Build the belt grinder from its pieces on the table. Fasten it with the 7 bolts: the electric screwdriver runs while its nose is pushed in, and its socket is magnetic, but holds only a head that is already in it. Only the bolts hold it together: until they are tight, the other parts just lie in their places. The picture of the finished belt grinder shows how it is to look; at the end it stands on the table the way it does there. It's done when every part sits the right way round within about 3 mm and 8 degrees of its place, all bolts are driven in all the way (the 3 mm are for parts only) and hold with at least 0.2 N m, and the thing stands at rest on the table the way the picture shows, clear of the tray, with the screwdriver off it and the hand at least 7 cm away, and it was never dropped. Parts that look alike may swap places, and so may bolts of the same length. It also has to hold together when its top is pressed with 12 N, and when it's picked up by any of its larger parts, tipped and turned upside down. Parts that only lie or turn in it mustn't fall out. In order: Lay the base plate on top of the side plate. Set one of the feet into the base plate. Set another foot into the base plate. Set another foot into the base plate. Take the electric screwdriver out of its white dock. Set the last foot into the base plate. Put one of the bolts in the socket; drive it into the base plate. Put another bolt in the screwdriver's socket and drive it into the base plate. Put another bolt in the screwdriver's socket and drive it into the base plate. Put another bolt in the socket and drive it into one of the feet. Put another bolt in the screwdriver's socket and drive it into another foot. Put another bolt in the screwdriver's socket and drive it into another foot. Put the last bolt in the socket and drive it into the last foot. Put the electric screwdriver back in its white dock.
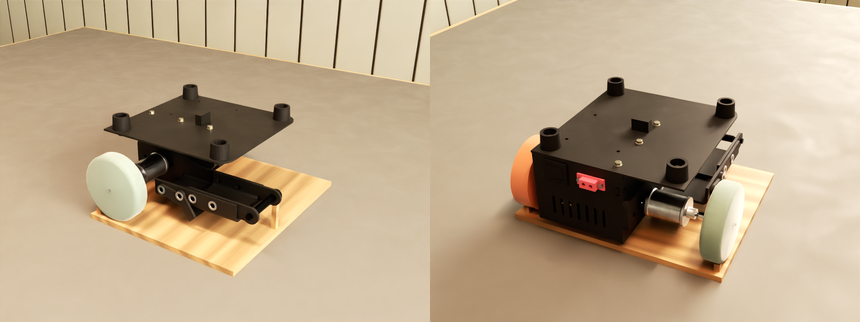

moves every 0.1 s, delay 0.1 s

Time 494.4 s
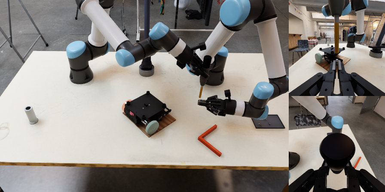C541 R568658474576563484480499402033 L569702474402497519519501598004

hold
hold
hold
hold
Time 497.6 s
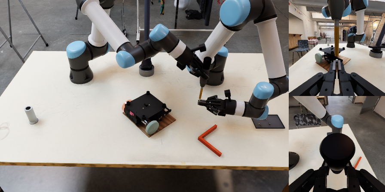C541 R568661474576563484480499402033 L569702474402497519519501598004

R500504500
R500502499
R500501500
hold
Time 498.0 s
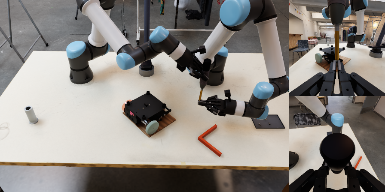C541 R569662474576563484480499402033 L569702474402497519519501598004

R500501500
L500500500500500500495
hold
hold
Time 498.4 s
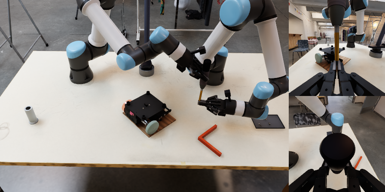C541 R569663474576563484481499402033 L569702474402497519519501598002

hold
hold
hold
hold
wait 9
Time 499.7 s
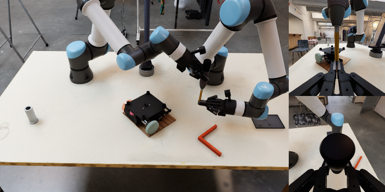C541 R569663474576563484480499402033 L569702474402497519519501598002

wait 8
R499502500
R499505500
R500506500
R500506500
hold
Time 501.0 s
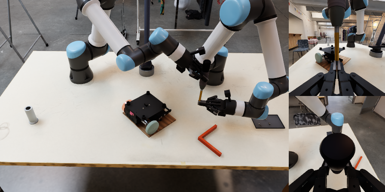C541 R568664474576562484480499402033 L569703474402497519519501598002

hold
R500501500
R500499500
R500499500
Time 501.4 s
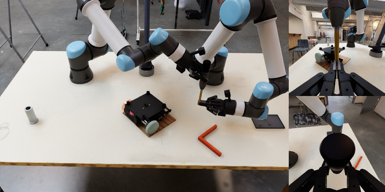C541 R568664474577562484481499402033 L569703474402497519519501598002

hold
hold
hold
hold
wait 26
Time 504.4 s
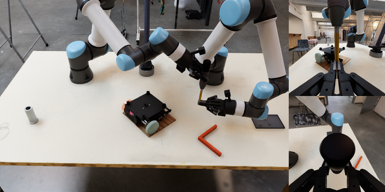C541 R568664474576562484481499402033 L569703474402497519519501598001

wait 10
L500499500500500500514
L500499500500500500503
hold
hold
hold
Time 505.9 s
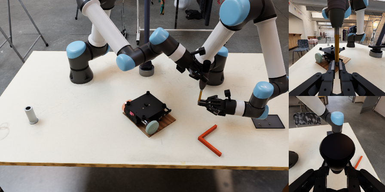C541 R568664474576563484481499402033 L569702474402497519519501598008

hold
R500497500 L502500499
R500495500 L506501498
R496493499 L512501497
R489491499 L519500496
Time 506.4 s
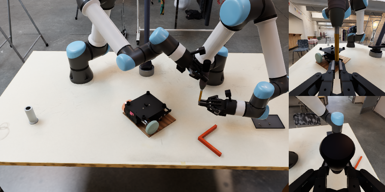C541 R569663474576563484480499402033 L570702474402497519519501598008

R479493498 L524500496502500497500
R468497496 L528502496505500493500
R461499494 L531504497509500488500
R458501494 L533506498513499482500
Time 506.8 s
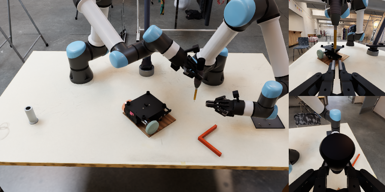C541 R560661473576563484480499402033 L580703472402501519519496598008

R456502495 L535507499516498477500
R456502495 L536508499517496475500
R456502495 L536509498517494475500
R456502495 L536509498517493474500
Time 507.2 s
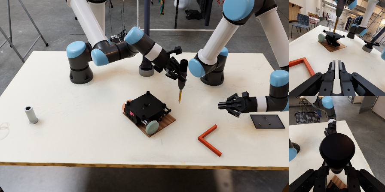C541 R541662471577562484480499402033 L595706471405527518510469595008

R456502495 L535508498516491474500
R456503494 L535508499514490475500
R456503494 L536508499514488475500
R457503495 L536509499513487475500
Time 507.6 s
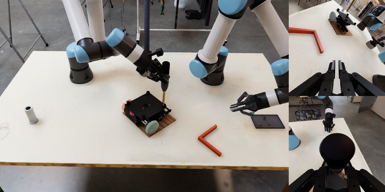C541 R521663468577562484480499402033 L611710470418555516482449584008

R456503495 L536509499512486474500
R457503494 L536509499511484475500
R461502494 L536508499509483475500
R467503495 L536507499508482475500
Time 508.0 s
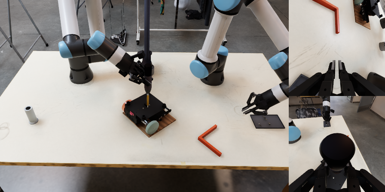C541 R502664466577562484480499402033 L627713470439578513446447565008

R475504497 L537506498507481475500
R487505498 L536507498505481476500
R495505499 L537507499503480476500
R499506500 L537508499501479476500
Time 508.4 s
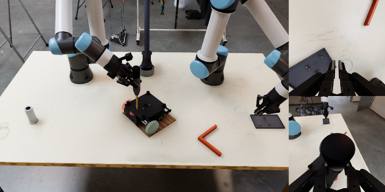C541 R492666465576562484481499402033 L644716469466594509415465541008

R499505500 L534509499500480478500
R500503500 L528509499499484482500
R500501500 L520510499499489487500
L511512500499494492500
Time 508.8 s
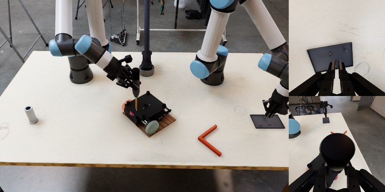C541 R491668465576563484481499402033 L658720469493600504401493513008

L503512500
L500508499500499498500
L500505500
L500502500
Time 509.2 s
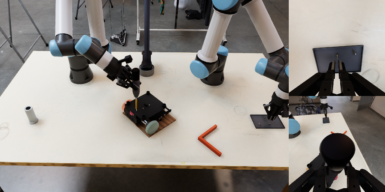C541 R491668465576563484481499402033 L661724469500600503400500507008

hold
hold
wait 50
R500500500 L500501500
R500502500 L500504500
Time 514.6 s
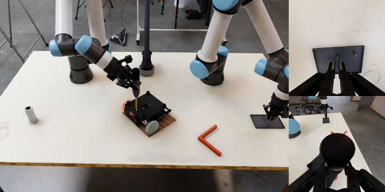C541 R491668465576563484481499402033 L661725469501600503400500507008

R500504501 L500507501
R499505501 L500508501
R499504500 L500508501
R500503500 L500507501
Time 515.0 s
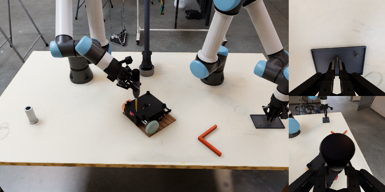C541 R491670465576563484481499402033 L661727469501600503400500507008

L500506500
R500501500 L500504499
R500501500 L499503500
R500501500
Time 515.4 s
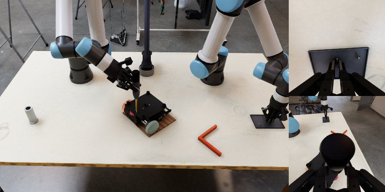C541 R491671465576563484481499402033 L661730469501600503400500507008

R500501500 L500502500
hold
hold
L500501500500500500492
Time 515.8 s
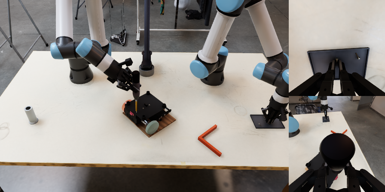C541 R491672465576563485481499402033 L661730469501600503400500507008

hold
hold
hold
hold
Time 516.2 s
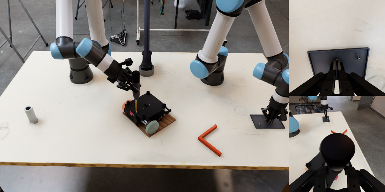C541 R491672465576563485481499402033 L661730469501600503400500507002

hold
hold
hold
hold
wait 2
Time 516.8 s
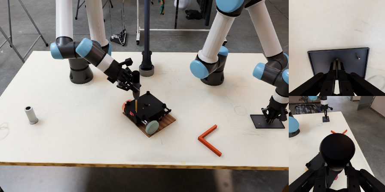C541 R491672465576563485481499402033 L661730469501600503400500507002

hold
hold
hold
hold
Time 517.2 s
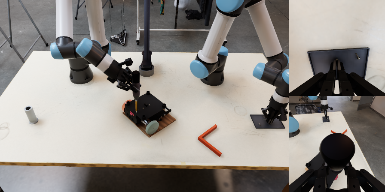C541 R491672465576563485481499402033 L661730469501600503400500507002

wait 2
R500501500
R500503500
hold
R500501501
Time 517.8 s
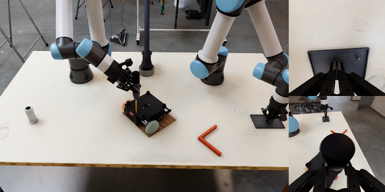C541 R491673465576563485481499402033 L661730469501600503400500507002

R500502500
R500502500
R500502500
R500502500
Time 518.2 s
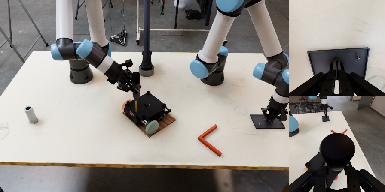C541 R491674465576563485481499402033 L661730469501600503400500507002

R500503500
hold
R500503500
hold
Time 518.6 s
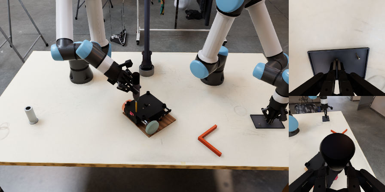C541 R491674465576563484481499402033 L661730469501600503400500507002

R500503500
R500503500
hold
R500503500
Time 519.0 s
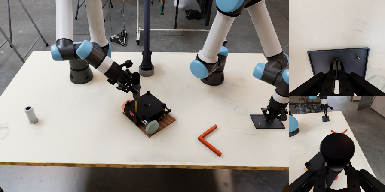C541 R491674465576563484481499402033 L661730469501600503400500507002

R500504500
hold
hold
hold
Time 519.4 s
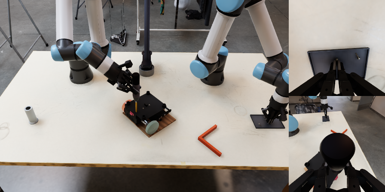C541 R491675465576563484481499402033 L661730469501600503400500507002

hold
R500504500
hold
R500503500
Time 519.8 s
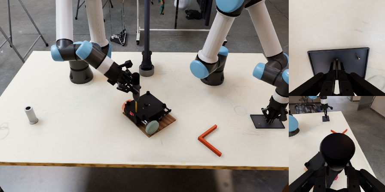C541 R491675465576563484481499402033 L661730469501600503400500507002

hold
hold
R500504500
hold
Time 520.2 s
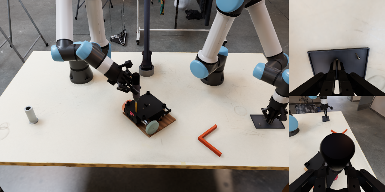C541 R491675465576563484481499402033 L661730469501600503400500507002

hold
hold
hold
hold
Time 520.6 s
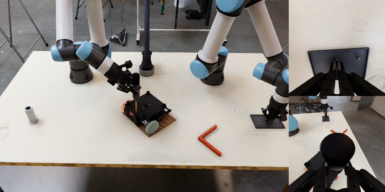C541 R491675465576562484481499402033 L661730469501600503400500507002

hold
hold
R500504500
hold
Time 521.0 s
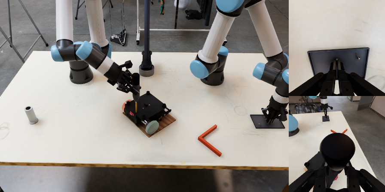C541 R491675465576562484481499402033 L661730469501600503400500507002

hold
hold
hold
hold
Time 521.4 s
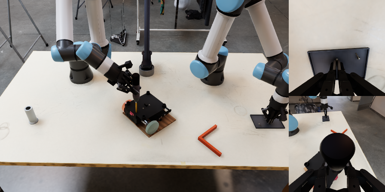C541 R491675465576562484481499402033 L661730469501600503400500507002

hold
R500504500
hold
hold
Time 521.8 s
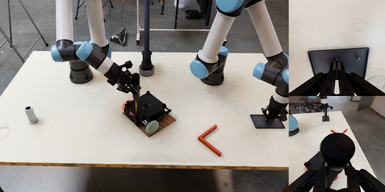C541 R491676465576562484481499402033 L661730469501600503400500507002

hold
hold
hold
R500504500
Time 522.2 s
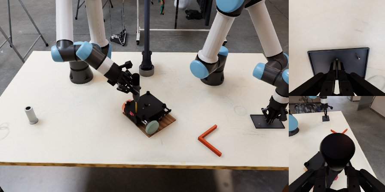C541 R491676465577562484481499402033 L661730469501600503400500507002

hold
hold
hold
hold
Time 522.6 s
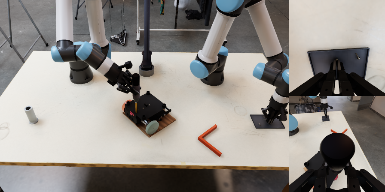C541 R491676465576562484481499402033 L661730469501600503400500507002

hold
hold
hold
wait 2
R500501500
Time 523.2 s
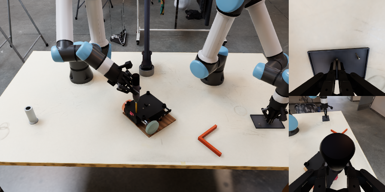C541 R491676465577562484481499402033 L661730469501600503400500507002

R500498500
hold
hold
R500503500
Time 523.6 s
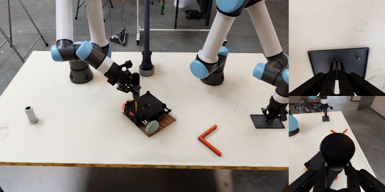C541 R491675465576563484481499402033 L661730469501600503400500507002

R500506500
R500506500
hold
hold
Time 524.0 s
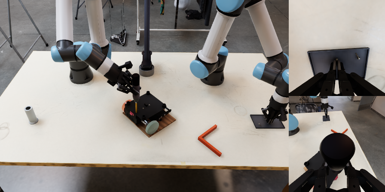C541 R491676465577563485482499402033 L661730469501600503400500507002

hold
hold
hold
hold
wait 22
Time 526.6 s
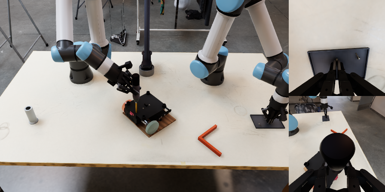C541 R491676465577562484481499402033 L661730469501600503400500507002

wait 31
R501503500 L500499500
R501501500 L500495500
R500497500 L498490500500501501500
R500493500 L494484500500503504500
R503488500 L488481500501507507500
